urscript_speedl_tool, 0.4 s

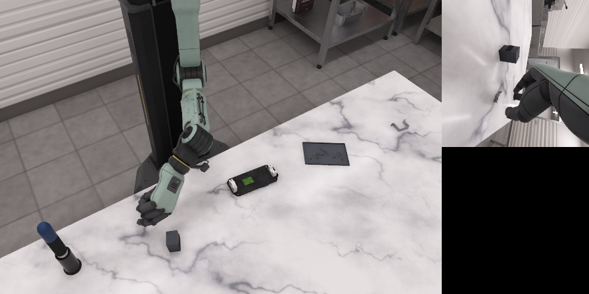R -221 940 551, -77 63 -6, 6 -2 -100, 26, tips 20 25 149, 21 87 150, 8 52 85, -13 48 77. Camera 996, 0 76 65, 100 0 0

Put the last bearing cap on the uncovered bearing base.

speedl(in_tool([0.022, 0.000, 0.018, 0.00, -0.03, 0.01]), a=5)
rq_move(173)
set_thumb([0.001, -0.012, 0.000])
set_index([0.001, 0.013, 0.000])
set_middle([0.000, -0.001, 0.005])
set_ring([0.000, 0.000, 0.000])
